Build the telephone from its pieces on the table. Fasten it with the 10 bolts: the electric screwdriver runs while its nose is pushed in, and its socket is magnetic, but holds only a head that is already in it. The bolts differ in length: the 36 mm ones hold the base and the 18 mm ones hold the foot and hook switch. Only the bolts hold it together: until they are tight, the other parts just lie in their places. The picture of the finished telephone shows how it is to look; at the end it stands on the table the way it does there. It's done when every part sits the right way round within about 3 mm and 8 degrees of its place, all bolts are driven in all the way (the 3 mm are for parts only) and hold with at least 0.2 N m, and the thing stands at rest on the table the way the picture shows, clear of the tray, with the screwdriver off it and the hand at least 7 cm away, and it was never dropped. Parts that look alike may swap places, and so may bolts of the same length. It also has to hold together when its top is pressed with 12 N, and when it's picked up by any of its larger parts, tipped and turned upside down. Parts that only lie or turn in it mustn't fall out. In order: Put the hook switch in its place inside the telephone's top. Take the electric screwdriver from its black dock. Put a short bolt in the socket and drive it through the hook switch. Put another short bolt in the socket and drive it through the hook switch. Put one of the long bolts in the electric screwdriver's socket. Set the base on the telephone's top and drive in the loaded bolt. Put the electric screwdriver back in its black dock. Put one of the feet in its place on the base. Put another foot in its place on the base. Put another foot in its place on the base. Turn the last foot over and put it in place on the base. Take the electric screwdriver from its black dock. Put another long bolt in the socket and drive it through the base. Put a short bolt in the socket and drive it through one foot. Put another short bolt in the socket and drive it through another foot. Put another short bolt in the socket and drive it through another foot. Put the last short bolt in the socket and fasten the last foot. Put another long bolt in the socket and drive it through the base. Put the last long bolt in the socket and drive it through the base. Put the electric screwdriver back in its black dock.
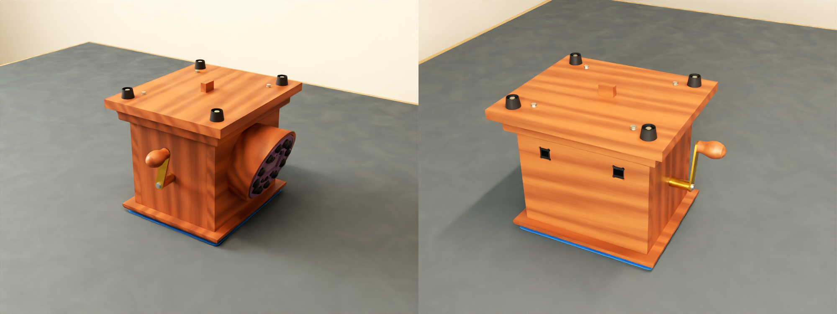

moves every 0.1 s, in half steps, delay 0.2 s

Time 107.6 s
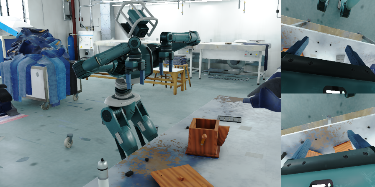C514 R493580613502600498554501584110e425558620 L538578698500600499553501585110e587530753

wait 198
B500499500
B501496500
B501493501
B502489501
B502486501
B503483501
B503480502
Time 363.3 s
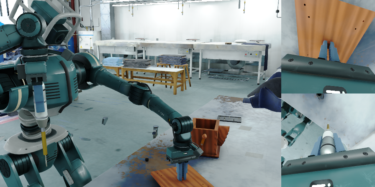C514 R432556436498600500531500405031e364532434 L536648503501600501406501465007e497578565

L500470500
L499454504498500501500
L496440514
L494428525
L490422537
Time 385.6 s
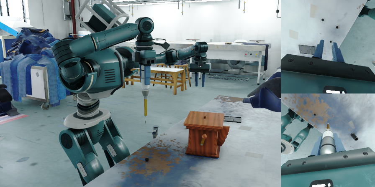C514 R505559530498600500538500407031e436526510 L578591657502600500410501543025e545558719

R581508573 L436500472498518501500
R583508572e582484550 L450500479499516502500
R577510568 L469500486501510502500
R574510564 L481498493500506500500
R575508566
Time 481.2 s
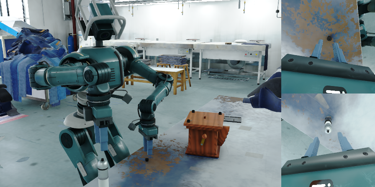C514 R469590454498600499537500407055e413546504 L506646560500600499463501593032e529580629

hold
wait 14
L497506501
L495516501
L491526504
L491532504
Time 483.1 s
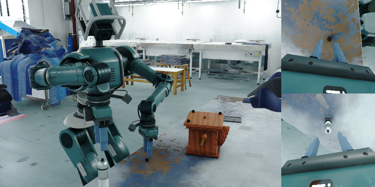C514 R469590454498600499537500407055e413546504 L506647560501600499463501593032e529580629

L494534503
L499530502
L500522500
L503514499
L503508499
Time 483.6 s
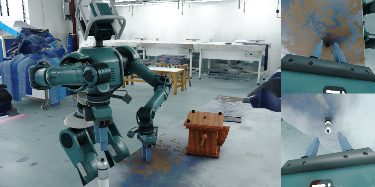C514 R469590454498600499537500407055e413546504 L504655560500600499463501593032e527584629

hold
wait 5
L502502501500500500497
L502498501
L502490501
L500490500500500500497
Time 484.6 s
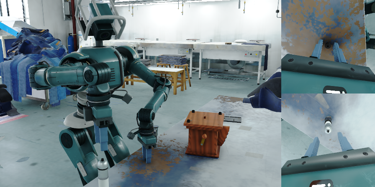C514 R469590454498600499537500407055e413546504 L504656560500600499463501593032e527585629

L500494500
hold
L500500500500500500497
L500500500
L500500500500500500497
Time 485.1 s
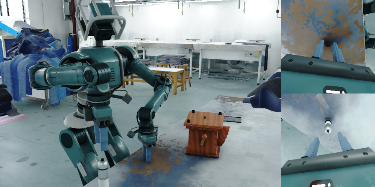C514 R469590454498600499537500407055e413546504 L504655560501600499463501593026e527584629

hold
L500500500500500500497
hold
L500500500500500500497
hold
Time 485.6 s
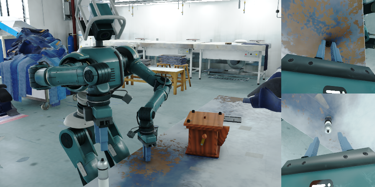C514 R469590454498600499537500407055e413546504 L504655560501600499463501593017e527584629

hold
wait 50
R502500504501500498465 L500498500
R507502511505498496500 L500492500
R518504524510496490500 L502484501
R532506544518494481500 L504474500498498503500
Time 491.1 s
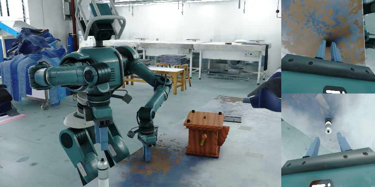C514 R469590454498600500537501407047e413546504 L504654560501600499463501593016e527584629

R544508563525492473500 L511460504494494506500
R553508580533490464500 L520442509489490512500
R561508591536488458500 L530430513483486518500
R567506599539488456500 L539422513478482526500
R572502602542488455500 L544418516473480531500e553502584
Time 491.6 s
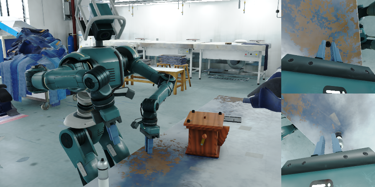C514 R480593469520596521545510411020e410549504 L507644562495600493458504591016e533581633

R573502600543486453500 L547416518472478532500
R568502597541486454500 L548418521473478531500
R565504600542488452500 L552412521472476532500
R563500599541488454500e508514498 L552412521471476534500
R564502597542488452500 L552412521470476536500
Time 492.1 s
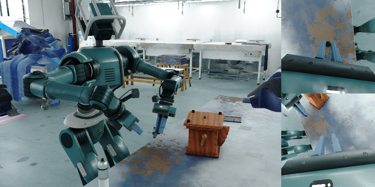C514 R498594495548567556561519423020e406554504 L519622566473590467440511579016e546580655

R567502596541486454500 L552412518470476536500
R562502592539488456500 L552416518471476534500
R560498588538488458500e556538495 L549416515472478532500
R555500588538488458500 L550416513473478531500
R554500587538488458500 L544426507475480527500
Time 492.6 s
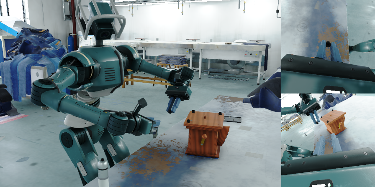C514 R515595520559520578577516438020e413560503 L532599571459566437421508560016e550582675

R552498590539488456500 L533442498477484524500
R549494584536490461500 L517466487484488519500
R548492576530490469500e577556526 L505486480491492511500
R543488569520494477500 L498498480495496504500
R536484562514496485500 L493504484
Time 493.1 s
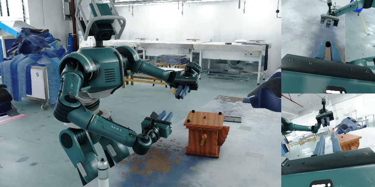C514 R529594544548472583587505451020e432576505 L541584571458544421412501547016e549585682

R526482555507498492500 L494506490
R520480542
R514484531
R510488519500500500500
R506494510
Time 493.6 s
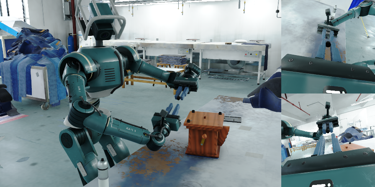C514 R537590558543461581589500454020e444583510 L540585568459543420411501546016e548586680

hold
R501500503
hold
R500500500
Re504494498
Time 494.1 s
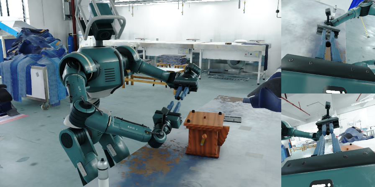C514 R538589560543461581589500454020e444583510 L540585568459543420411501546016e548586680

hold
hold
hold
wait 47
R503496506
R507490516
